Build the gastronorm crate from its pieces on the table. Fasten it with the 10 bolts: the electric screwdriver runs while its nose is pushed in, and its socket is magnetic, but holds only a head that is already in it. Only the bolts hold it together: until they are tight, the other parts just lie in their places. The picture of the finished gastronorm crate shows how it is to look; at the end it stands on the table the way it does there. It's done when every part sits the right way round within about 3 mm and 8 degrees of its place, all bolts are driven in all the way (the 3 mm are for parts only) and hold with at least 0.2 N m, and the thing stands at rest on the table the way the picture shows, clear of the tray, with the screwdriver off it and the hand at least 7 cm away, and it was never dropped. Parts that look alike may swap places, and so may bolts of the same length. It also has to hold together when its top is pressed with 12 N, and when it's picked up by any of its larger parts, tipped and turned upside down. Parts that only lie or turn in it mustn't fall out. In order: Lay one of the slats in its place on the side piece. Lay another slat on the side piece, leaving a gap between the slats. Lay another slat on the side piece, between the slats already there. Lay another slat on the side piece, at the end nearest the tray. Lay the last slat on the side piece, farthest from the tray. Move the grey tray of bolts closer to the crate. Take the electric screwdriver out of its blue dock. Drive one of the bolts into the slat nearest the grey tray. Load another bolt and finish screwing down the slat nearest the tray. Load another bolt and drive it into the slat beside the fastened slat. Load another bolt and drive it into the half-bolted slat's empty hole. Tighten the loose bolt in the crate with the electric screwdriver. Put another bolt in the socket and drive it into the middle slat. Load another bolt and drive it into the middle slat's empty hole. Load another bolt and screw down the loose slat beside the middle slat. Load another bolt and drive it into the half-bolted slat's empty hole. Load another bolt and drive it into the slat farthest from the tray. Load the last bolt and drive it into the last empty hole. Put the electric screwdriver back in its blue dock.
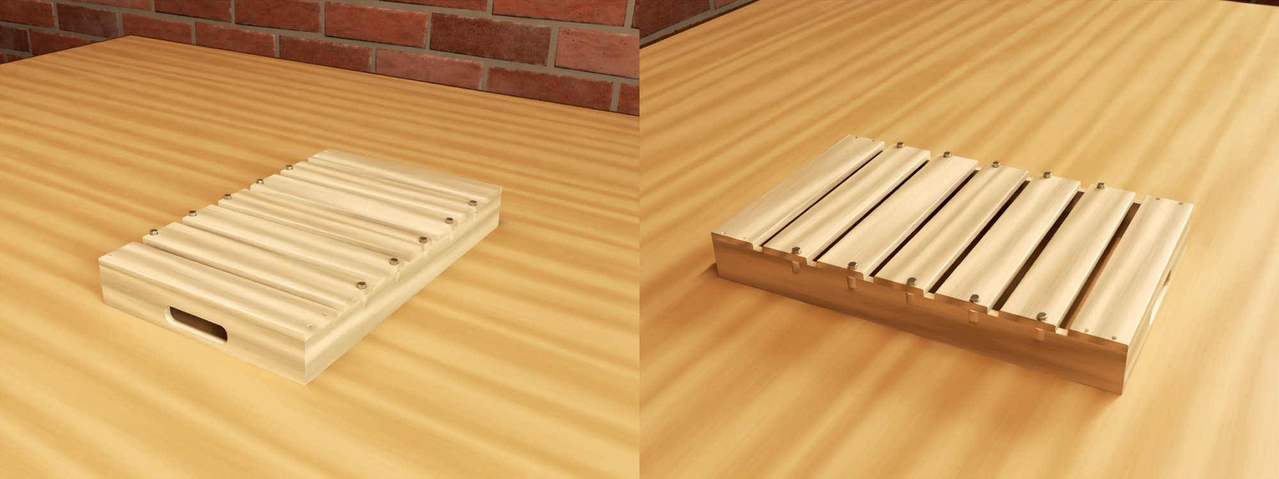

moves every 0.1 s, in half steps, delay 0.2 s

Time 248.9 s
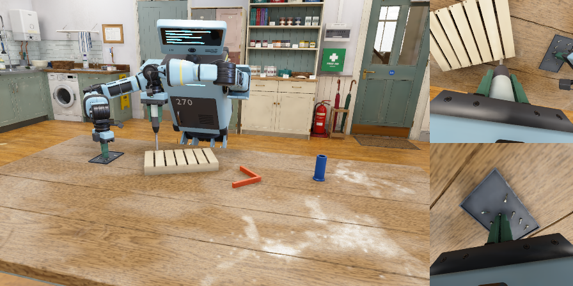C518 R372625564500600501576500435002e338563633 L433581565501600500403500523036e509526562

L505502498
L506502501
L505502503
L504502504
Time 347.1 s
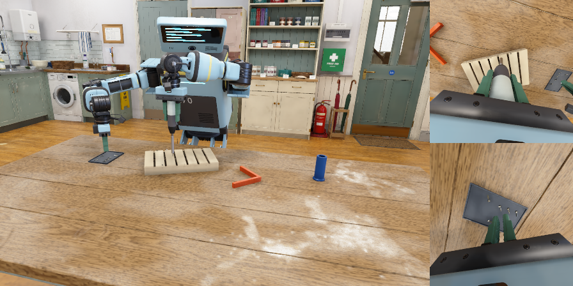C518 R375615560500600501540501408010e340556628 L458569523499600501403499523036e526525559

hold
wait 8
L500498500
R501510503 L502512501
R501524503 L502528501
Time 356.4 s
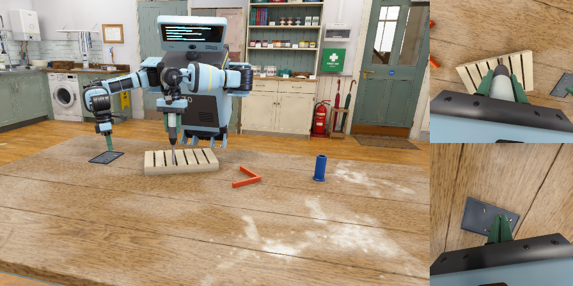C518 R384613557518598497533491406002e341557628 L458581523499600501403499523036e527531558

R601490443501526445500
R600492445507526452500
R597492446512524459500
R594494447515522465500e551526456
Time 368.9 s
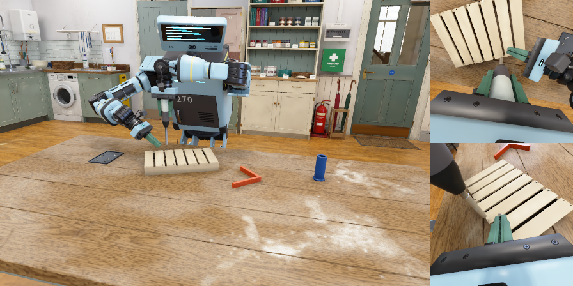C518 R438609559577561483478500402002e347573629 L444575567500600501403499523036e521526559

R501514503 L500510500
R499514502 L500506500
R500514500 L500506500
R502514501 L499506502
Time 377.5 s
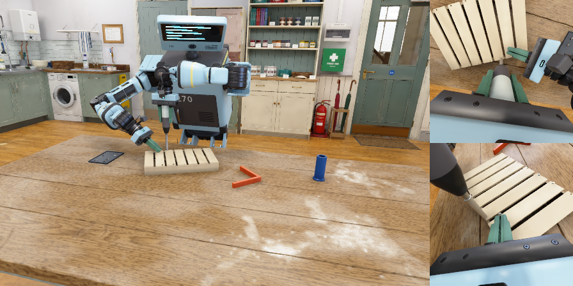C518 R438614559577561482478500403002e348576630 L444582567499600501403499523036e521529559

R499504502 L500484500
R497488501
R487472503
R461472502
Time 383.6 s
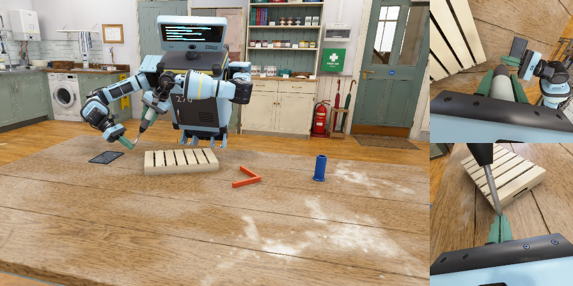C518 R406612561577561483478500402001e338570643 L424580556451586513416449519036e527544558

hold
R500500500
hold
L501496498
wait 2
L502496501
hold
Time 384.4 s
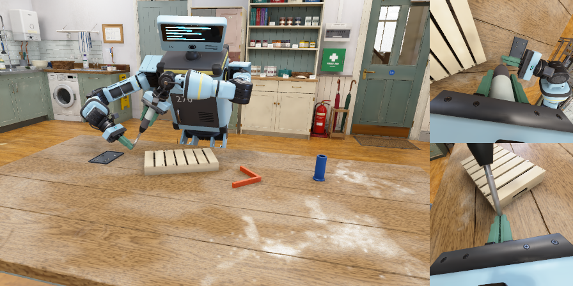C518 R406612561577561483478500403001e338570643 L424580556451586513416449519036e527544558

hold
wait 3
L500498500
R500502500500500500524
hold
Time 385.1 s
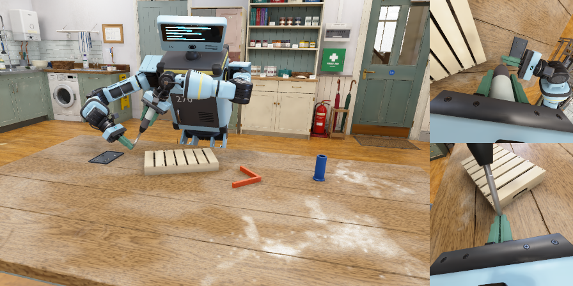C518 R406612561577561483478500402001e338570643 L424580556450586513416449519036e527544557

hold
hold
hold
hold
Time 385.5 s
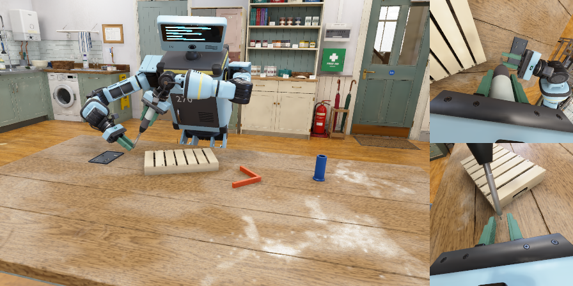C518 R406612561577561483478501402025e338570643 L424580556451586513416449519036e527544558

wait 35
R499498502
R487488503 L509484500
R472478506500498504485 L522470500
R461484507496488529500 L546466512497500485500
R456498507493476562500 L566472525493500470500
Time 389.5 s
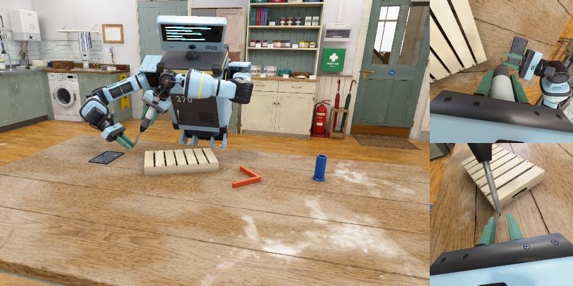C518 R404611561577561483478500402025e337569644 L425578556451586513416449519036e527543557

R453506505490464578500 L579474535490500459500e510434503
R451510504490456578500 L587478540490500454500
R452510502492450568500 L582480537490500457500
R453512503496448556500 L570484533492500462500
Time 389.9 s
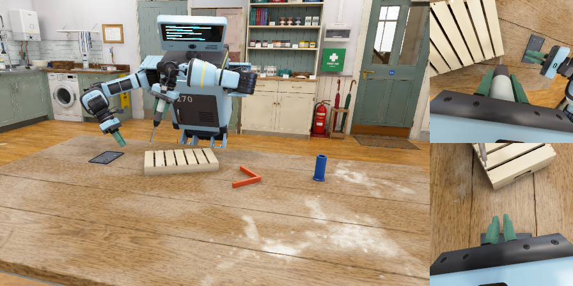C518 R394610563546588491501489401010e336561639 L440572562472596507407471522036e531534557

R456508502497446541500 L553486524495500470500
R459506502498444530500 L536490518497500480500
R462506501500444522500 L520494510498500490500
R463506502501444516500e497488496
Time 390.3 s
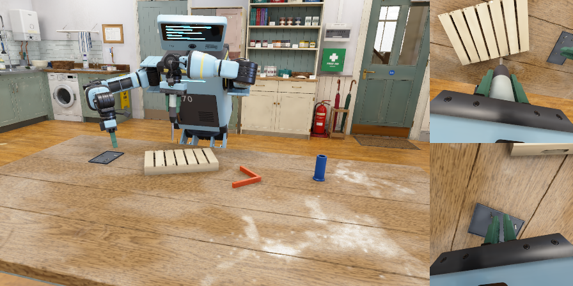C518 R384612563512599498543493410010e339557632 L453569568497600502403496523036e531524559

R465508502499444511500 Le499492502
R466506501499444506500 L500498500
R466506501501446503500
R466508501501446503500
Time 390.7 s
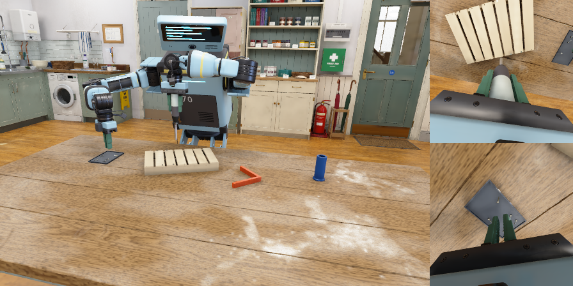C518 R376614564501600500577499436010e339555631 L455569569499600501403499523036e531523559

R470506501499450502500
R475504501500458500500
R480504499500468500500
R487502500500478500500
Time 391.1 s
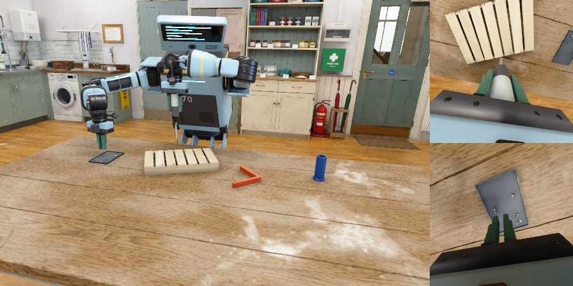C518 R369615564500600501595500470010e337554633 L455569569499600501403499523036e531522559

R495500502500488500500
hold
R500500500
hold
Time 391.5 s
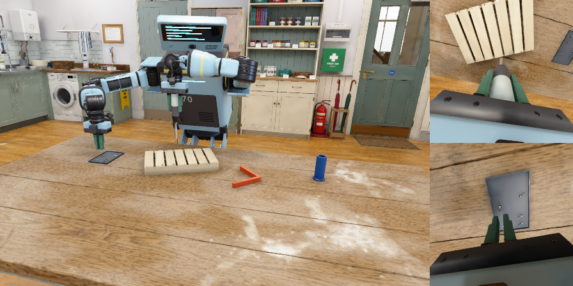C518 R367615564500600501599500484010e337554634 L455569569499600501403499523036e531522559

hold
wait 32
R500504500 L500502500
R499516502 L501516503
R498528504 L501530503
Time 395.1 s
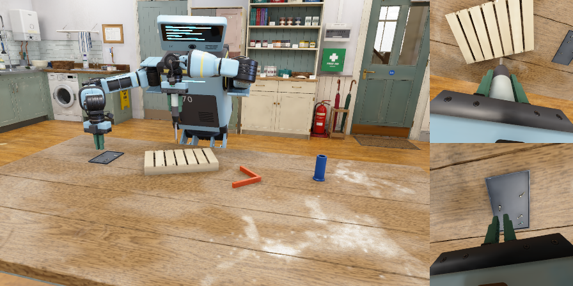C518 R367615564500600501599500484010e337554634 L455569569499600501403499523036e531522559

R498532504500502500500 L502532501
R497530501e501504498 L502526501
R498524499500502500500 L502520501
R500516500 L500514500
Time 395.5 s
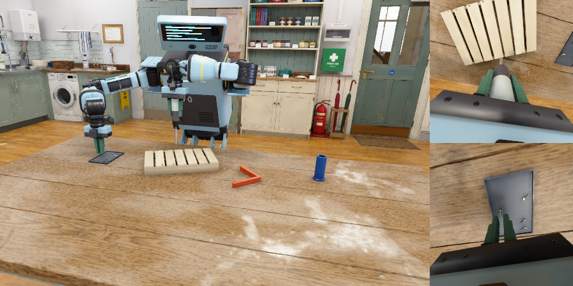C518 R366621564500600501599500483010e337556635 L455575569499600501403499523036e531525558

R500514500 L498510499
R499512502 L498508499
R502508501
R502502501 L500500500
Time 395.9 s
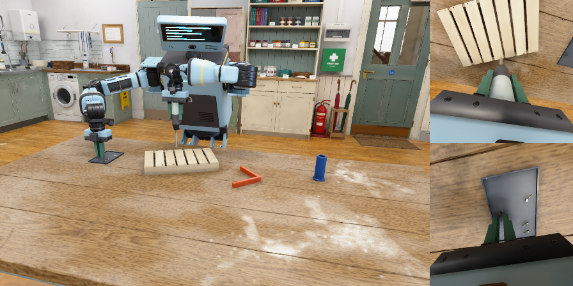C518 R366625564500600501598500482010e337557634 L455579569499600501403499523036e532528558

L500498500498500499500
L500498500
hold
R500502500500500500490
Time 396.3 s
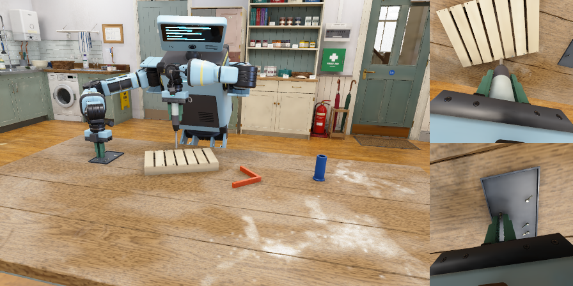C518 R366625564500600501598500482010e337557634 L455579569500600501403500523036e531528558

L500500500
L500502500
L502504501
L502502501
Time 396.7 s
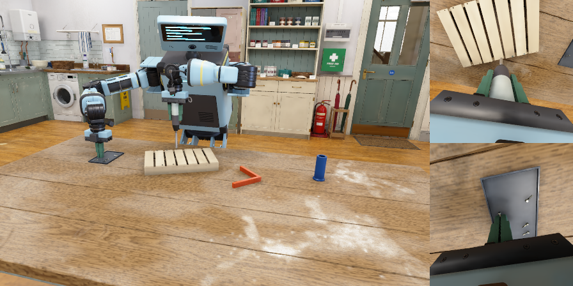C518 R366625564500600501598500482001e337557634 L455580569500600501403500523036e531528558

L500504500
L499504502
L499502502
hold
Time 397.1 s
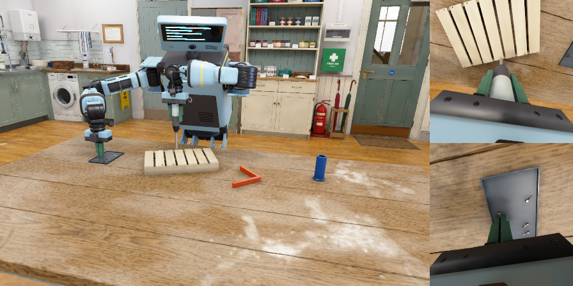C518 R366625564500600501598500482002e337557634 L455581569500600501403500523036e531529558

hold
L498504499
hold
L501502498
hold
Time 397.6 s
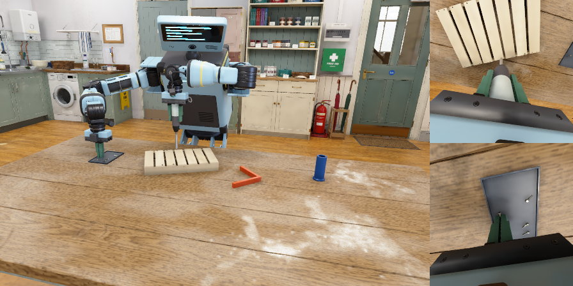C518 R366625564500600501598500482002e337557634 L455581569500600501403500523036e531529558

L504502497
L504504500
L505504503
L502502505501500498500
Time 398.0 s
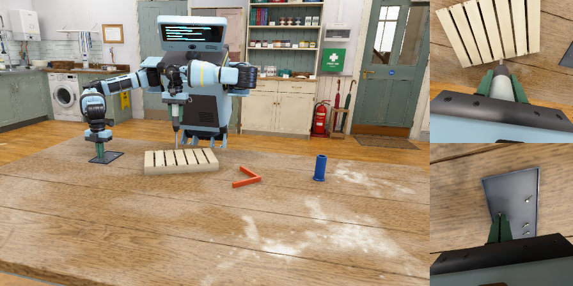C518 R366625564500600501598500482002e337557634 L456581569499600501403499523036e532529558

L497502505
L494502504
L493502501
L495502497
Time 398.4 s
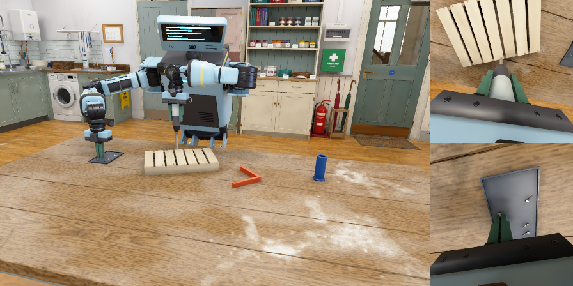C518 R366625564500600501598500482002e337557634 L456581570500600501403500523036e532529558

L496502496
L499502493
L503502495
L506504496
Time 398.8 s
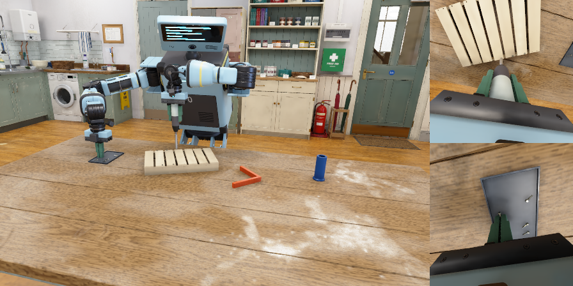C518 R366625564500600501598500482002e337557634 L455581569501600502403500523036e530529558

L507502499
L506502501
L504502504
hold
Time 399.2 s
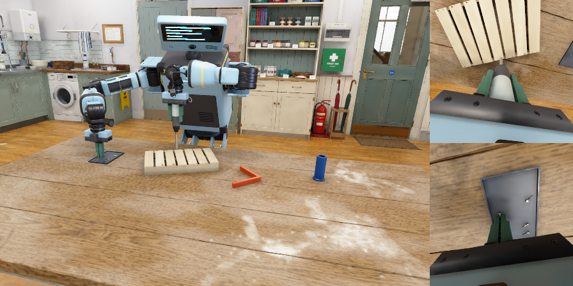C518 R366625564500600501598500482002e337557634 L456581569499600501403499523036e532529558

hold
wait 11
L500502500
L496502498
L495502497
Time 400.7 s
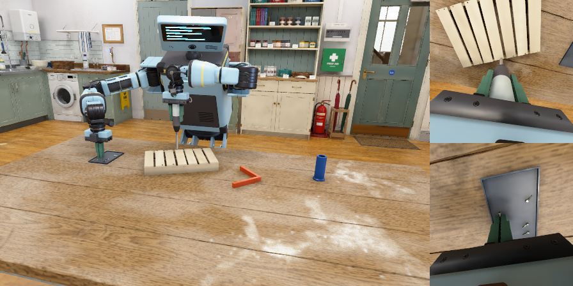C518 R366625564500600501598500482002e337557634 L456581569499600501403499523036e532529558

hold
L500502500
L501502503e504494500
hold
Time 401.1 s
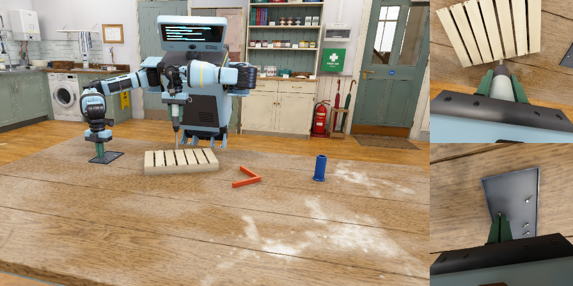C518 R366625564500600501598500482002e337557634 L455581569500600501403500523036e531529558

L499502502
L498502504
L496504503
L496502500
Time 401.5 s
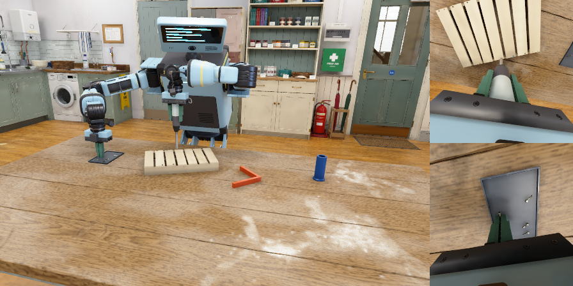C518 R366625564500600501598500482002e337558635 L456581569500600501403500523036e531528558

L495502497
L496502496
L500502496
L503502495
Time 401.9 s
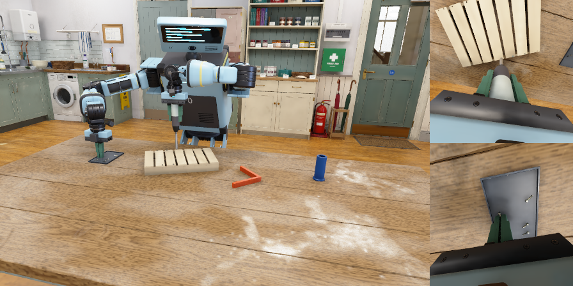C518 R366625564500600501598500482002e337558634 L455581569501600501403500523036e530528558

L506502496
L507502499
L505502503
L502502505
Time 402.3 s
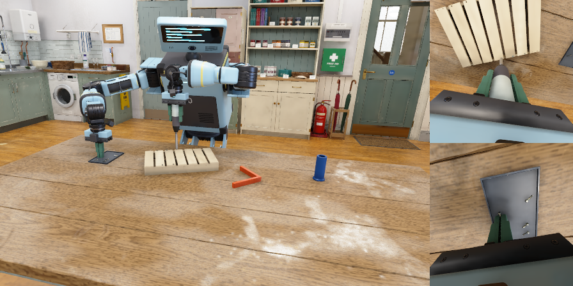C518 R366625564500600501598500482002e337558634 L456581569499600502403499523036e532529558

L499502506
L496502504
L495502502
L494502499
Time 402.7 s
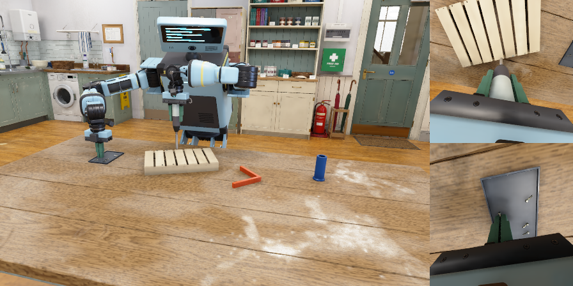C518 R366625564500600501598500482002e337558634 L456581570499600500403499523036e532528558

L496502496
L496502496
hold
hold
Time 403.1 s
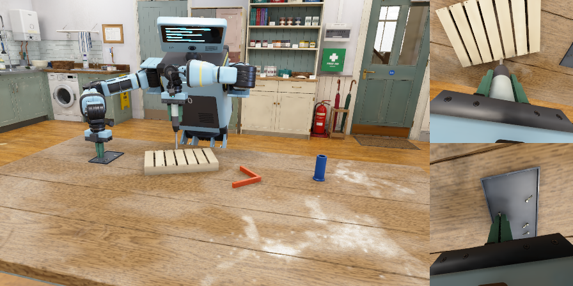C518 R366625564500600501598500482002e337558634 L455581569501600501403501523036e530528558

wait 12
L498502499
L502502501
L504502502
hold
L498500499
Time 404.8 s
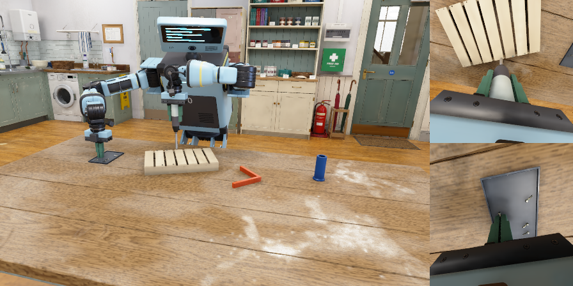C518 R366625564500600501598500482002e337558634 L455581569501600501403500523036e531529558

hold
L496502498
L499502497
L500502496
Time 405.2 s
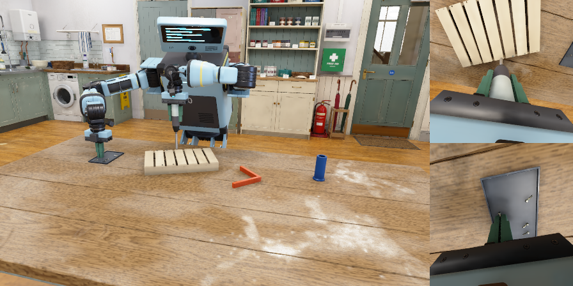C518 R366625564500600501598500482002e337558634 L455581569500600501403500523036e531528558

L502502496
L504502497
L504502500
L504502502
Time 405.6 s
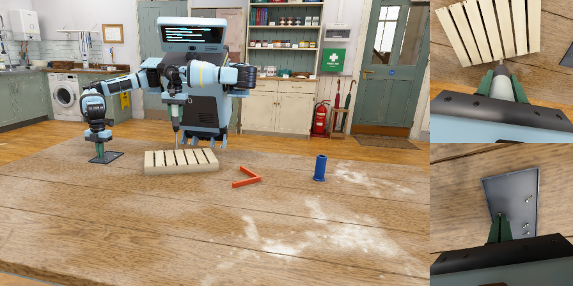C518 R366625564500600501598500482002e337558634 L455581569500600502403500523036e531529558

L502502505
L497502505
L496502504
L493502501
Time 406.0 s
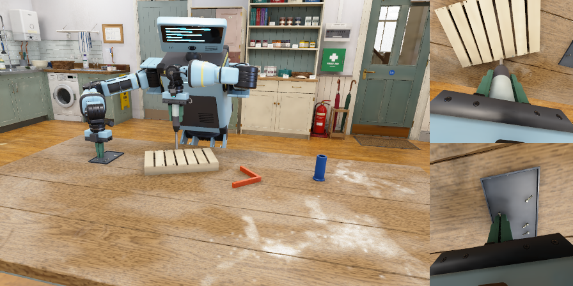C518 R366625564500600501598500482002e337558634 L456581570499600501403499523036e532529558

L495502497
L496502494
L499502493
L501502494
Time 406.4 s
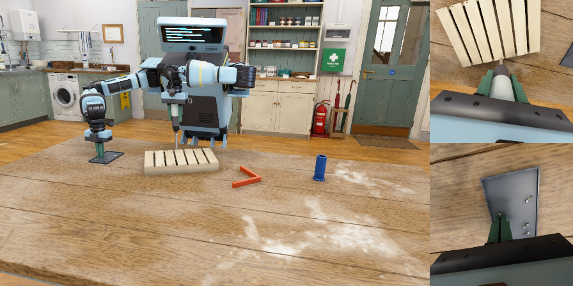C518 R366625564500600501598500482002e337558634 L455581570501600501403501523036e530528558

L504502496
L505502498
L504502500
L504502502
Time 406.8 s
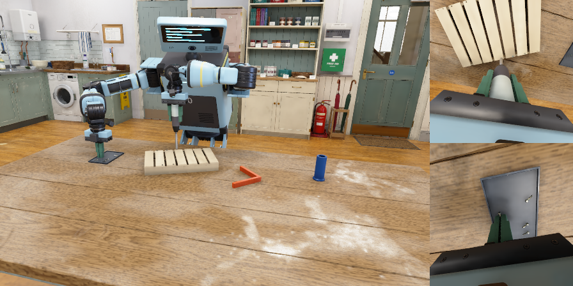C518 R366625564500600501598500482002e337558634 L455581569500600502403499523036e531529558

L504500502
hold
hold
hold
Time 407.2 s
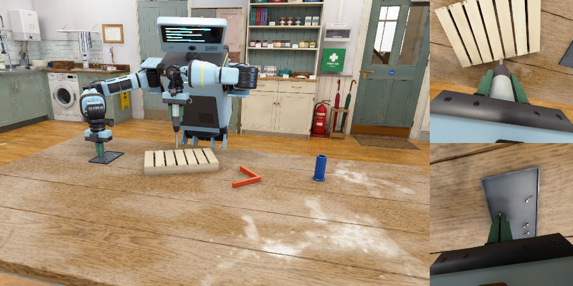C518 R366625564500600501598500482002e337558634 L456581569499600501403499523036e532529558

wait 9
L500502500
L498502499
L496504496
hold
L501502498
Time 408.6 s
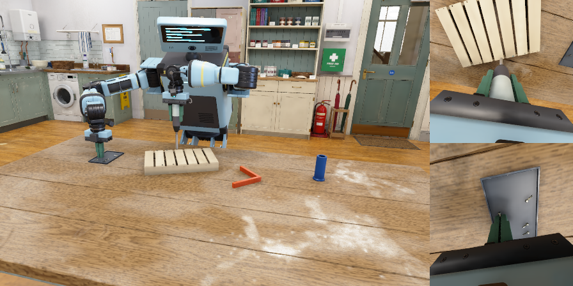C518 R366625564500600501598500482002e337558634 L456581569499600501403499523036e532529558

hold
L502502501
hold
L499502502
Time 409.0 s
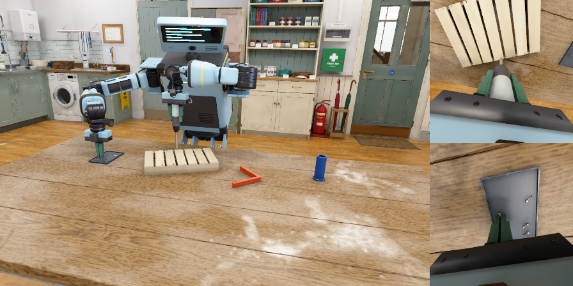C518 R366625564500600501598500482002e337558634 L455581569499600502403499523036e532529558

hold
L497502501
L496502498
L496502496
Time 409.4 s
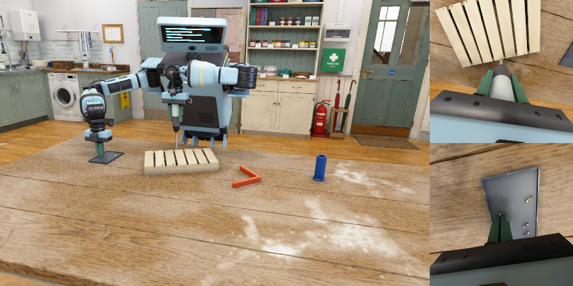C518 R366625564500600501598500482002e337558634 L455581570500600501403500523036e531529558

L498502495
L501502494
L504502496
L505502498
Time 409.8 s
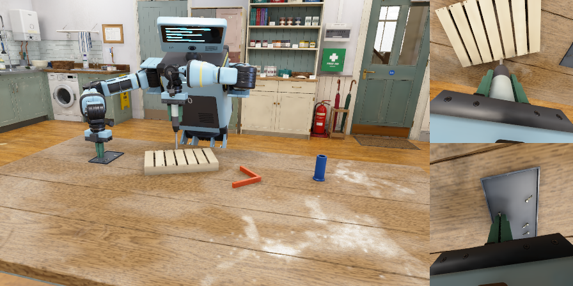C518 R366625564500600501598500482002e337558634 L455581569501600502403500523036e531529558

L504502500
L503502504
L502502505
L497502505
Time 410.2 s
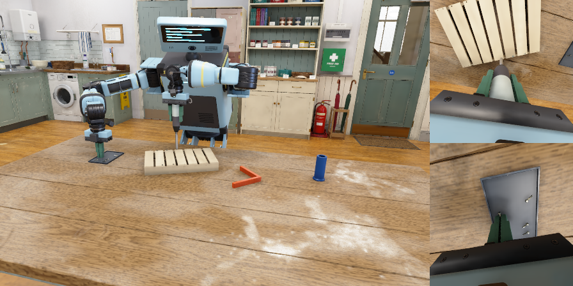C518 R366625564500600501598500482002e337558634 L456581569499600502403499523036e532529558

L495502502
L493502501
L495502497
L497502496
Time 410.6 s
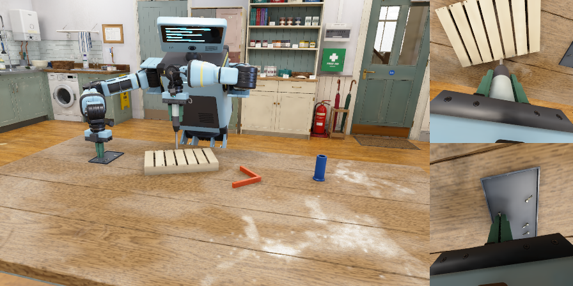C518 R366625564500600501598500482002e337558634 L455581570500600501403500523036e531529558

L497502496
hold
hold
hold
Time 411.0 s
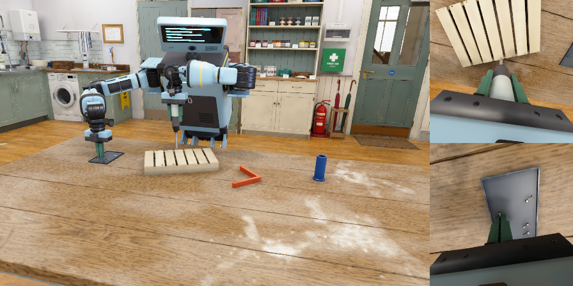C518 R366625564500600501598500482002e337558634 L455581569501600502403500523036e530529558

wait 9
L498502499
L502502501
L503502504
hold
L498502499
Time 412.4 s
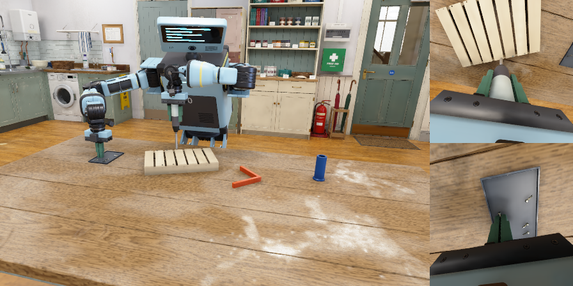C518 R366625564500600501598500482002e337558634 L455581569500600501403500523036e531529558

hold
L497502496
L499502497
hold
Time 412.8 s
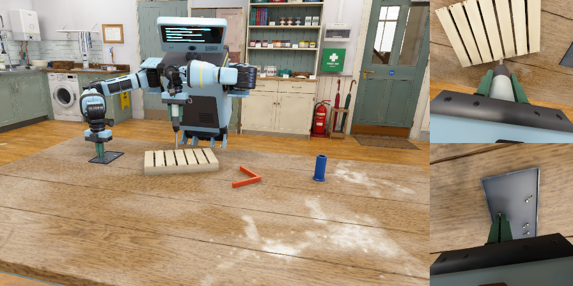C518 R366625564500600501598500482002e337558634 L455581569500600501403500523036e531529558

L504502497
L504502497
L504502500
L503502504
